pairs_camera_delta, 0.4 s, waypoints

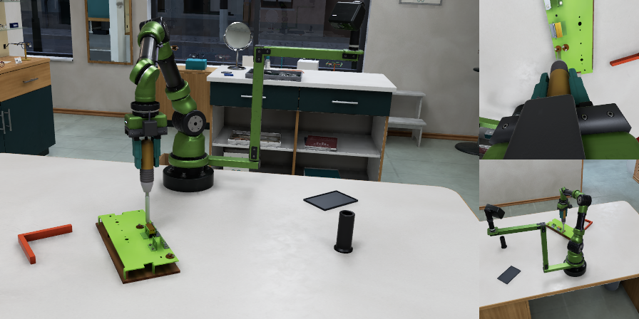R -233 7 1287, -3 96 29, -90 10 -41, 34. Camera 612, 4 -95 -31

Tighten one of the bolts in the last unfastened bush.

position x=-1 y=-1 z=-2 rotation rx=+0.0 ry=+0.0 rz=+0.0 grip=-34
